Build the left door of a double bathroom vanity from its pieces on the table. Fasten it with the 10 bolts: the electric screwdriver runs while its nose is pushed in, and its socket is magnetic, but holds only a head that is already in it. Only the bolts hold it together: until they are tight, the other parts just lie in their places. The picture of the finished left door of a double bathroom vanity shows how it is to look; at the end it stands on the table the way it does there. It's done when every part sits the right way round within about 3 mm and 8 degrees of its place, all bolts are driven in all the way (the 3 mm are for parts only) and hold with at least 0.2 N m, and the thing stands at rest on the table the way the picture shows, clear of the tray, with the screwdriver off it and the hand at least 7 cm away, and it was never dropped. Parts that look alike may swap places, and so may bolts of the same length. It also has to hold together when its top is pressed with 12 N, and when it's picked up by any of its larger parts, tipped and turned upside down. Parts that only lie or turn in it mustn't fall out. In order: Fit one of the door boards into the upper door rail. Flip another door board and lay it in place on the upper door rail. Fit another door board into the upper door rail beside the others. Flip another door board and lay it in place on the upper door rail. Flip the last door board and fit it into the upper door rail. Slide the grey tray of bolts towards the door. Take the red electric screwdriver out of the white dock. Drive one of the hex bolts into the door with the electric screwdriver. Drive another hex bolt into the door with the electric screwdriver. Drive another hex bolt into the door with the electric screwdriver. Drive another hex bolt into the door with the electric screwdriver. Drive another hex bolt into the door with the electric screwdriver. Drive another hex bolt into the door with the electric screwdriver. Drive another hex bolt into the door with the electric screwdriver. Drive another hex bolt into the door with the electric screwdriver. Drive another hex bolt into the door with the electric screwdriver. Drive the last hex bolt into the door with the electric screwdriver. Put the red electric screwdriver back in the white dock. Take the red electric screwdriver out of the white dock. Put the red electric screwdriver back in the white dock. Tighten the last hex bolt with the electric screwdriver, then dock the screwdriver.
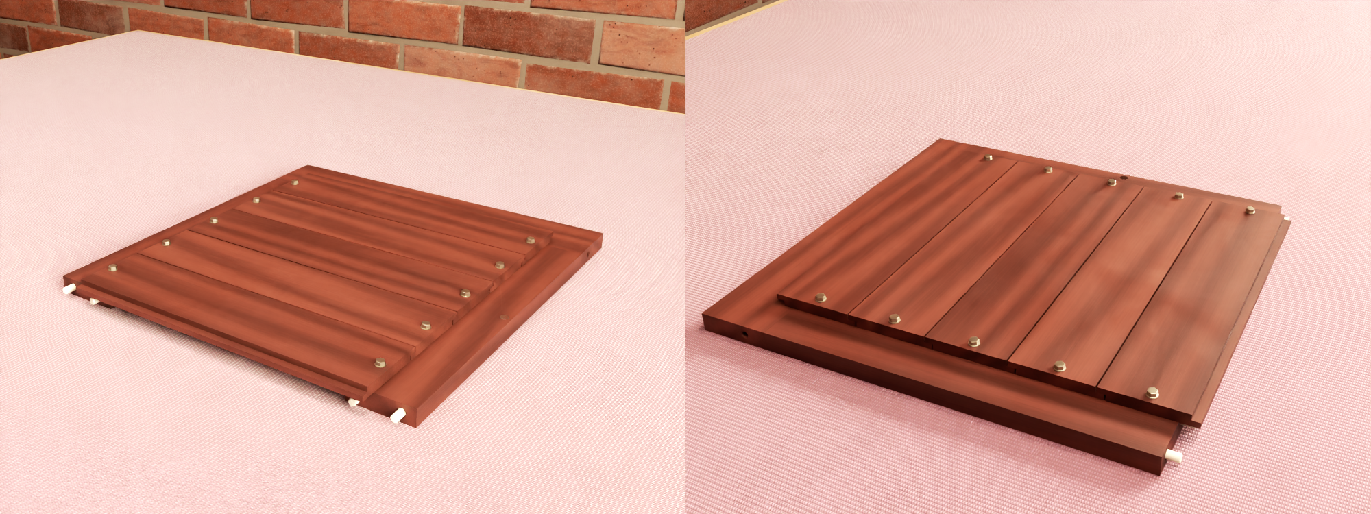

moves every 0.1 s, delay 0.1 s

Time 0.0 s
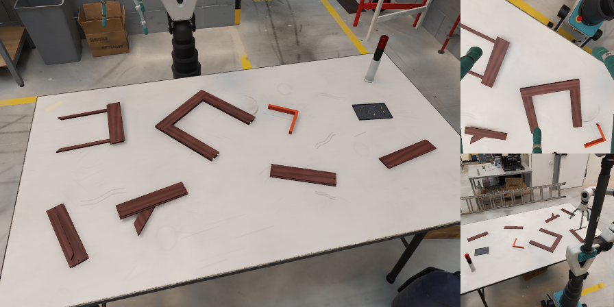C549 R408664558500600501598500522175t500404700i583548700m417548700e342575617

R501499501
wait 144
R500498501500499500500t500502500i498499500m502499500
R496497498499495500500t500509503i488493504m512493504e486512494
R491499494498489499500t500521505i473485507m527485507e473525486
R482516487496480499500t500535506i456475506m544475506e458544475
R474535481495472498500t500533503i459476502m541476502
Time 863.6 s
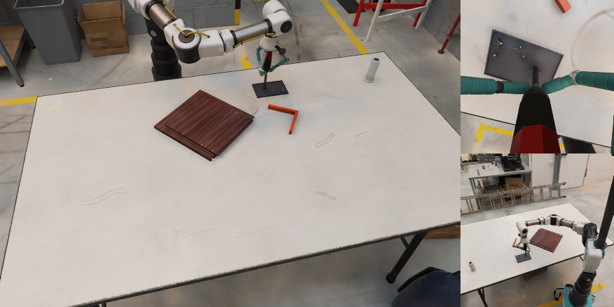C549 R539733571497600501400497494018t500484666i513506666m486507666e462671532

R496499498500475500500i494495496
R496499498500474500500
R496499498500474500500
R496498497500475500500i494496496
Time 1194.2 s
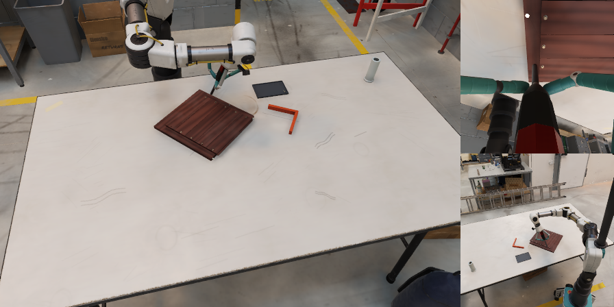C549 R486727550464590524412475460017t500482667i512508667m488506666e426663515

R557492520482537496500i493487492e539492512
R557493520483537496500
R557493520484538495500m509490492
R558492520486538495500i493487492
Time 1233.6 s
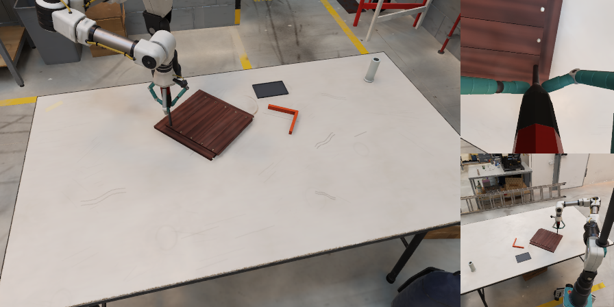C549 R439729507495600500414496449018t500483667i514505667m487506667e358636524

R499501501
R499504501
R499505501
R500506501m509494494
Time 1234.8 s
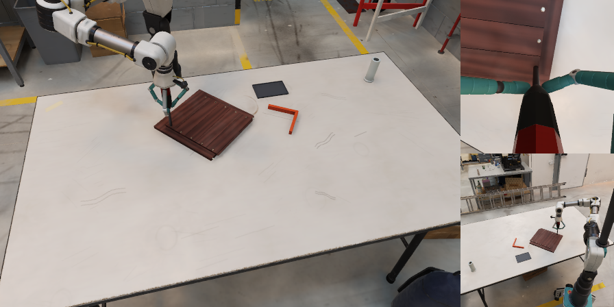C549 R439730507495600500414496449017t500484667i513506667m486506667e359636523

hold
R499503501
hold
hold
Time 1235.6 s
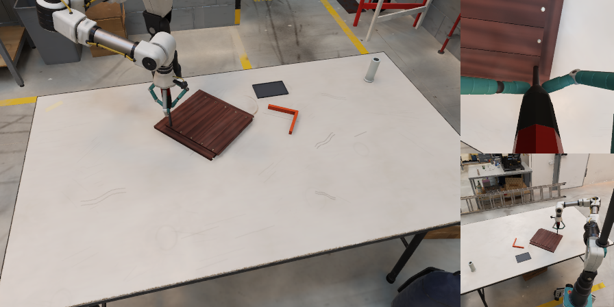C549 R439730507495600500414496449017t500484667i513506667m486506667e359636524

hold
hold
hold
hold
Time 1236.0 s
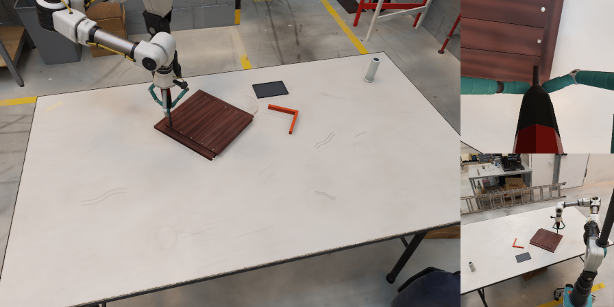C549 R439730507495600500414496449017t500484667i513506667m486506667e359636524

hold
hold
hold
hold
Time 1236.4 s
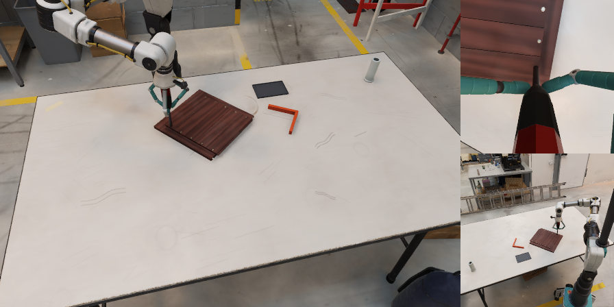C549 R439730507495600500414496449017t500484667i513506667m486506667e359636524

hold
hold
hold
hold
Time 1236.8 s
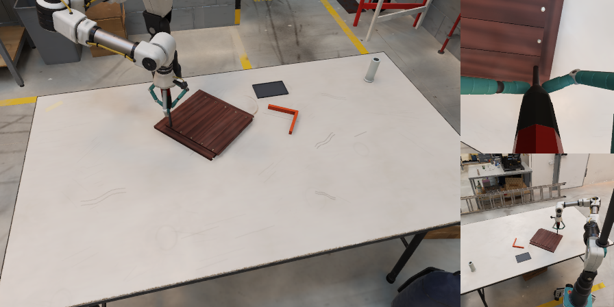C549 R439730507495600500414496449017t500484667i513506667m486506667e359636524

Ri486488488
R499502501
R499504501m510495494
R499505501
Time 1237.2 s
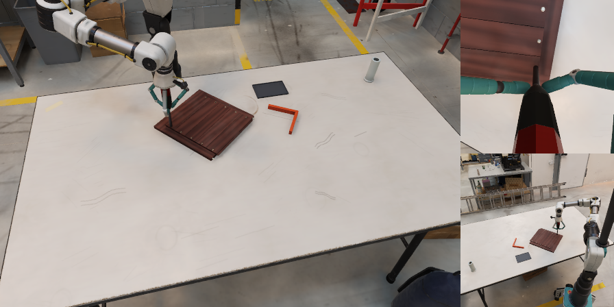C549 R439730507495600500414496449017t500484667i513506666m486506667e359636524

R499505501
R499505501m509494494
Rt500514491i486488489
hold
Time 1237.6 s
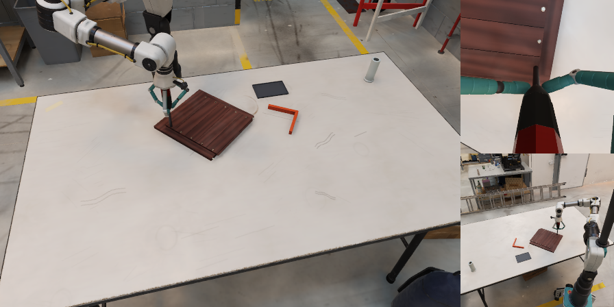C549 R439731507495600500414496449017t500484667i513506666m487506667e359636523

hold
Rt500514492
hold
hold
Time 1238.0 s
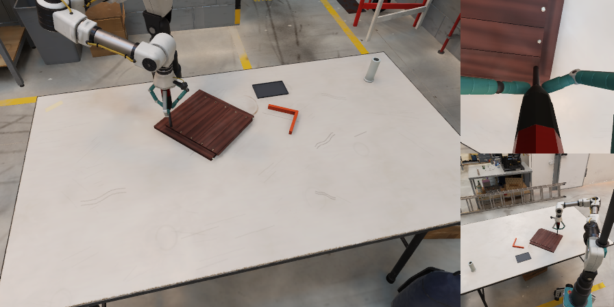C549 R439731507495600500414496449017t500484666i514506666m487506667e359636523

hold
Ri481502491m509490493
R497504499t500507498i490505500m514492493
R499504500t500493507i505508508m497504505
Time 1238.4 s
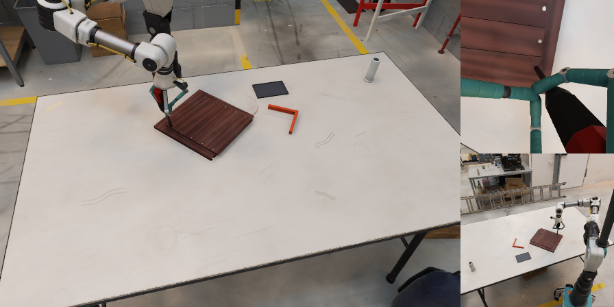C549 R439732507495600500414496449001t500496660i509494660m494501662e359636523

R499498501i504507507
R499497502i503507505
Ri500505501
Ri498506501
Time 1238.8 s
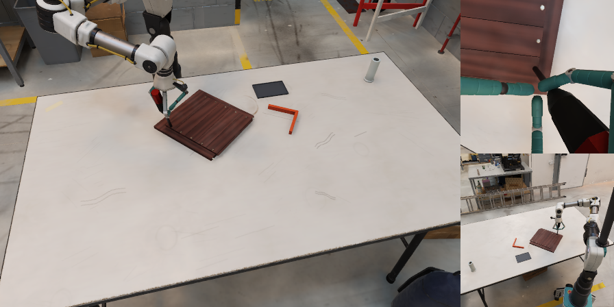C549 R439732506495600500414496449010t500489667i512502668m491505667e359636523

Ri498505500
Ri499502500
R500499501t500499500m499501500
Rt500494501i506502500m494504501
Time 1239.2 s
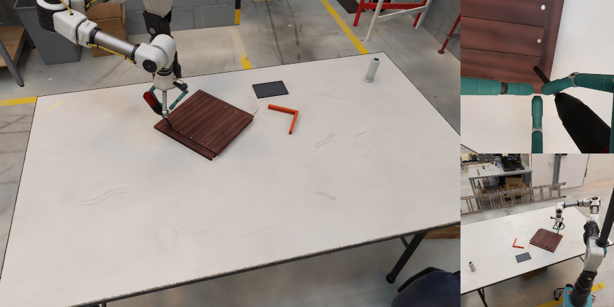C549 R439732507495600500414496449010t500488667i510507668m490505667e359636523

R500497502t500496501i502500500m497502501
Rt500495500i504502500m496502500
R500495502t500496500i503501500m497501500
Rt500495500i505503500m495503500
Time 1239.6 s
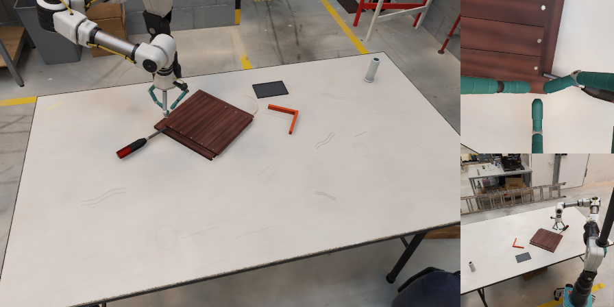C549 R439732507495600500414496449021t500482668i514508668m486508668e359636523

R500495501t500496500i504502500
Rt500496500i504503500m496502500
R499495501t500496500m497502500
R499495501t500496500i504503500m496502500
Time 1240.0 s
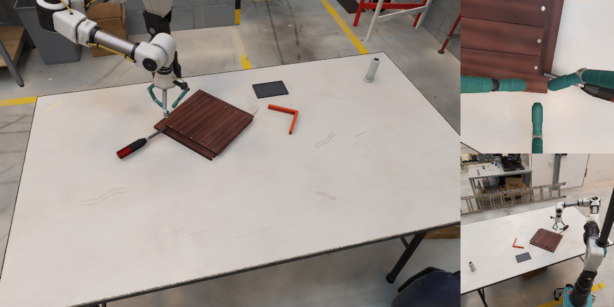C549 R439731507495600500414496449033t500477668i520511668m480511668e359636523

Rt500498501i501500499m500500499
R500496502t500496500i504502500m496502500
R500496502t500491512i508505512m491505512
R500496502t500487526i513507527m487508527
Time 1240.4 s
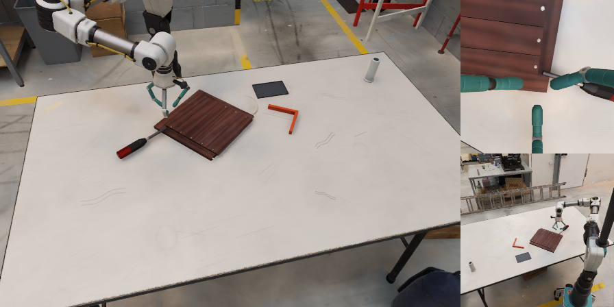C549 R439730507495600500414496449047t500469672i526515671m474515671e359636524

Rt500490525i508505525m492505525
Rt500486516i513507517m487507517
Rt500484506i514508507m486508507
hold
